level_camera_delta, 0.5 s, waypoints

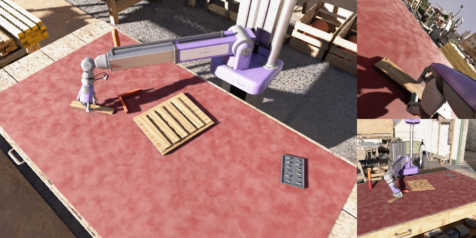R -456 1087 968, 0 100 4, -21 4 -98, 8, tips 17 27 105, 18 68 105, 7 33 71, -8 29 64, -17 31 57. Base. Camera 1092, 0 77 63, 100 0 0

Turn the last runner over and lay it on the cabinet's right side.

R499450500500500500492t500504499i500497498m500501505r500500502l501500504 B500500500
